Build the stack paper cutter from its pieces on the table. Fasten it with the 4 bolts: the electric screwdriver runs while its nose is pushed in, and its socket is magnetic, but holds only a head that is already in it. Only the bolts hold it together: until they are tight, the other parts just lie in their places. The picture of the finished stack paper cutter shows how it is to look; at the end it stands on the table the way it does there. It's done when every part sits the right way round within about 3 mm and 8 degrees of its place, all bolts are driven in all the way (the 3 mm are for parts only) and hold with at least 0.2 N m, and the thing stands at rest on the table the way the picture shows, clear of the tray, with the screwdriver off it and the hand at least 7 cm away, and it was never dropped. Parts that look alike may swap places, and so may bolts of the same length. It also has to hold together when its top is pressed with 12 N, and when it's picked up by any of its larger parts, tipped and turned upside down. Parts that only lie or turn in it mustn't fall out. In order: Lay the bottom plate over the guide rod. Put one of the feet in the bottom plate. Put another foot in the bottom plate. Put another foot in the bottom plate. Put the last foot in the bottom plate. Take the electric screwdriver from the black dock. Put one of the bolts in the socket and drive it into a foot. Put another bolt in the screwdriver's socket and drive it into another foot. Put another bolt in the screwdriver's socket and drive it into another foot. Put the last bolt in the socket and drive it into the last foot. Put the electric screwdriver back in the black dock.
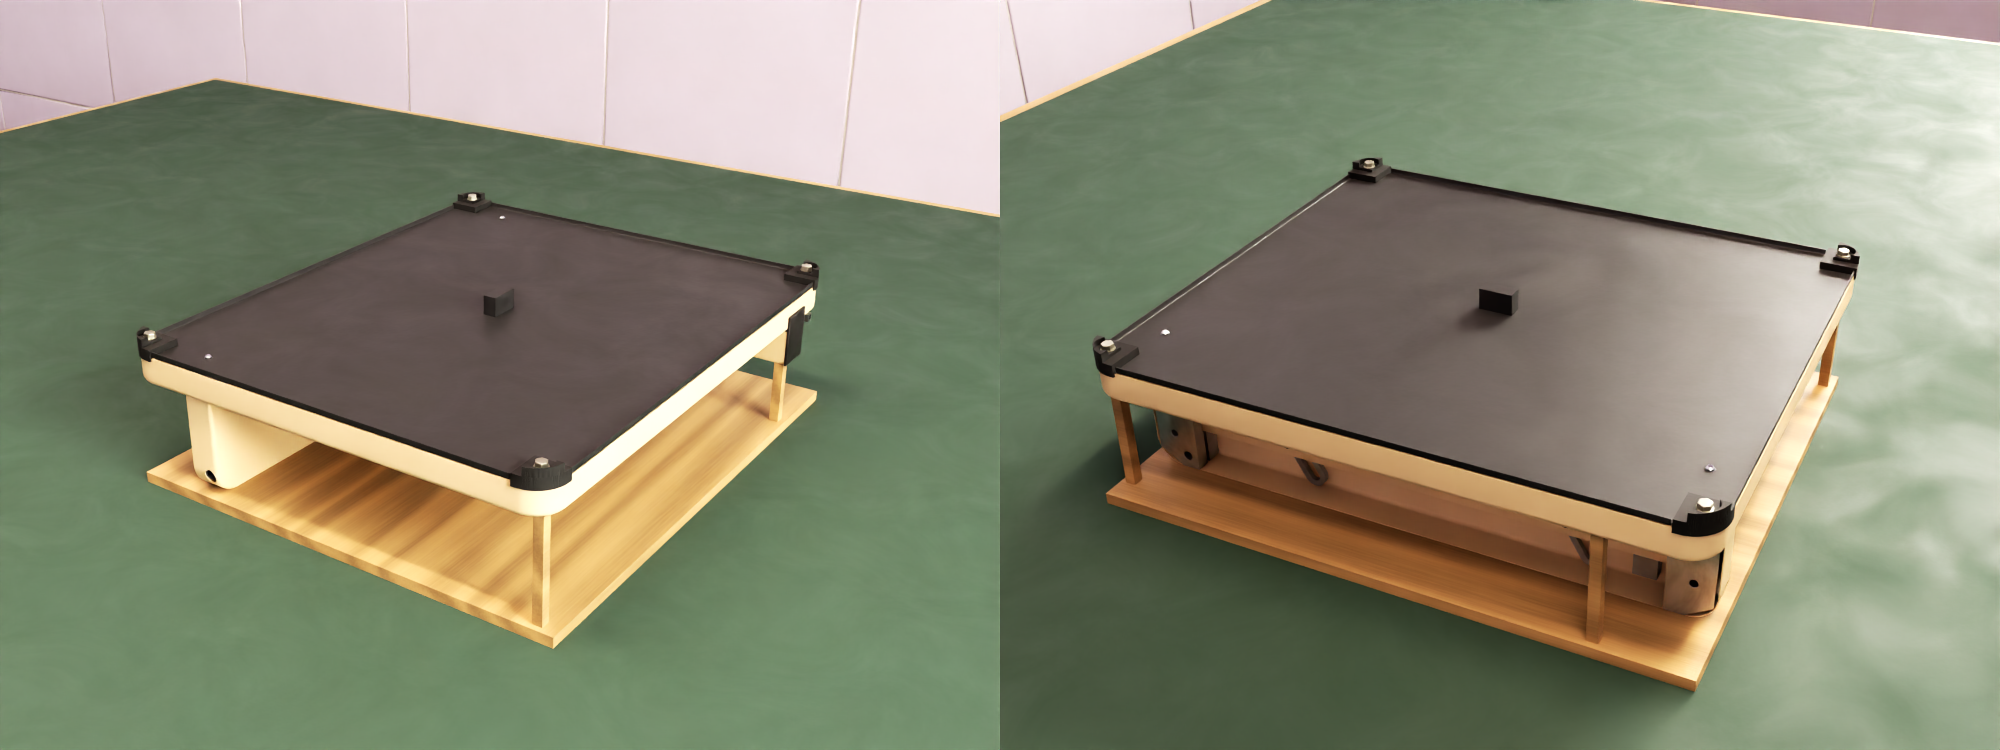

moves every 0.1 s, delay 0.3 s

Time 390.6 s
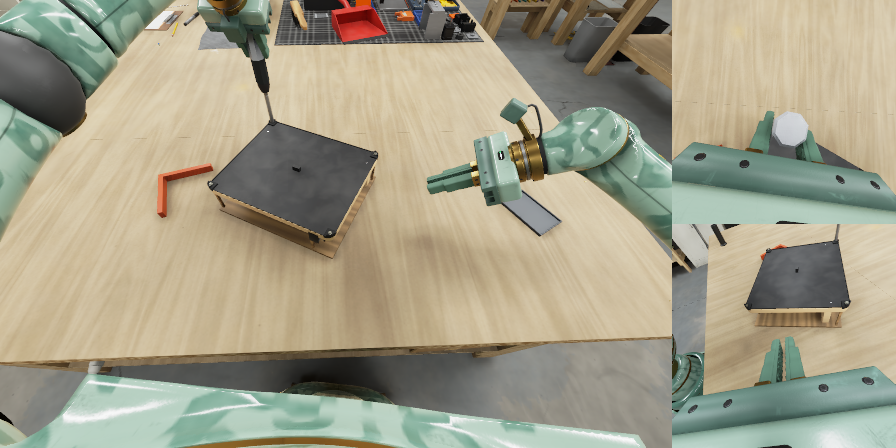C557 R541592329420558515517498598006e622570258 L459568402505586551599501488028e423537311

L500489499
L500480496499502500500
L500467491500503500500
L499462485500505501500
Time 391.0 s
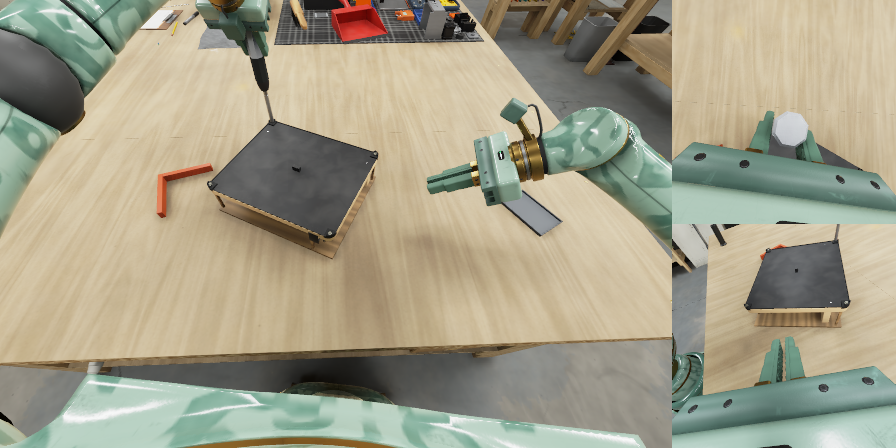C557 R541592329420558515517499598006e622570257 L458567402505586550599501488028e424535311

L499460481500508500500
L498460479500509500500
L498465480500508500500
L499471483500507500500
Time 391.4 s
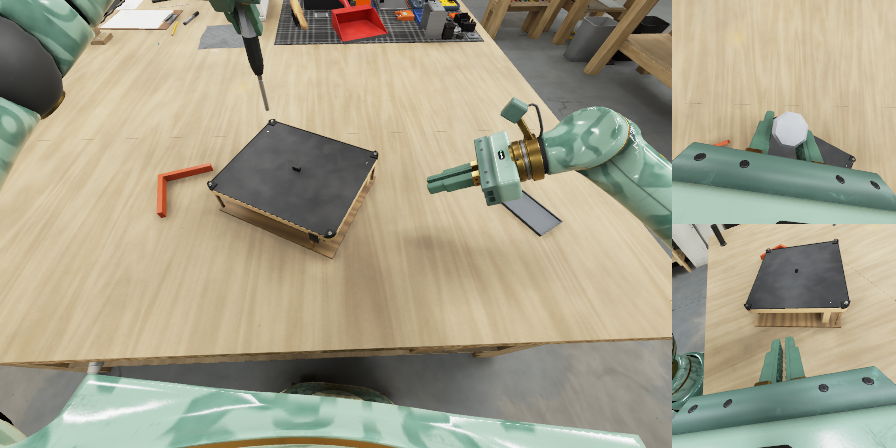C557 R541592329420558515517499598006e622570258 L458552397509587549598501481028e420529310

L499480488500505500500
L499487493500503500500
hold
hold
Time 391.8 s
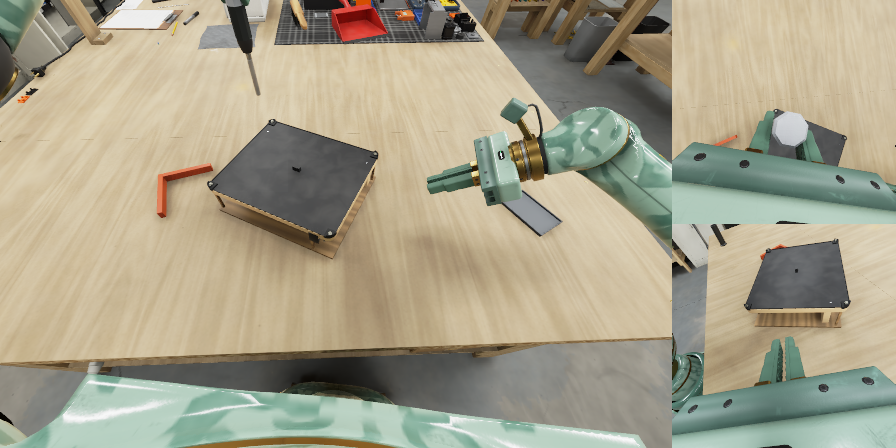C557 R541592329420558515517499598006e622570258 L458540390514586548596501471028e416525308

hold
hold
hold
hold
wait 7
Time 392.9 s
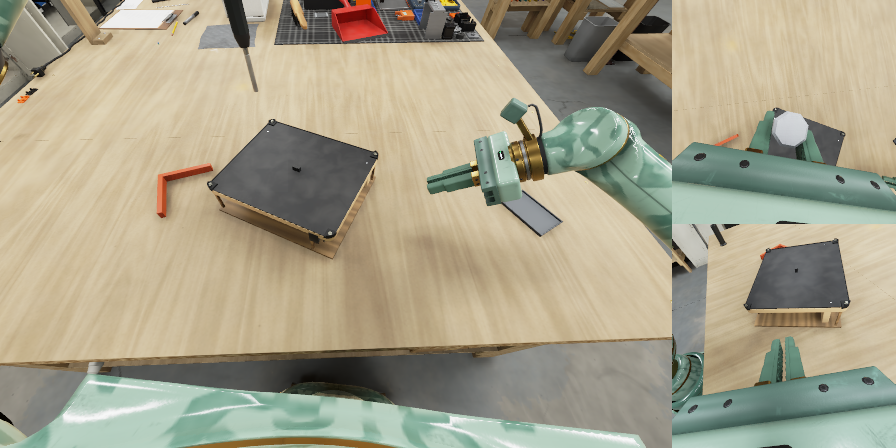C557 R541592329420558515517499598006e622570258 L458539389514587548595501470028e416524308

B500500502
B501502508
B501504518
B502507529
B503510541
B503512550
B503514559
